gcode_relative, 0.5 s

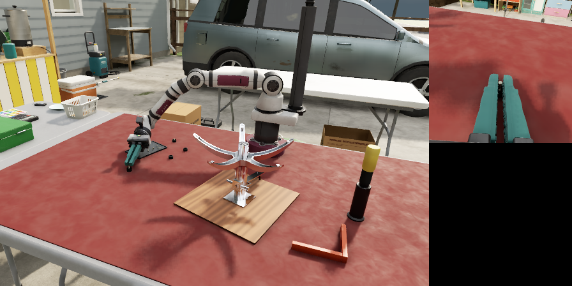R 387 -422 30, 92 24 -31, 24 -97 -3, 6. Camera 1217 218 557, -86 -32 -40, -36 93 3

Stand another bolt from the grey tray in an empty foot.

G91 G1 X1.8 Y2.0 Z-3.4 A0.0 B0.0 C0.0 S0.0
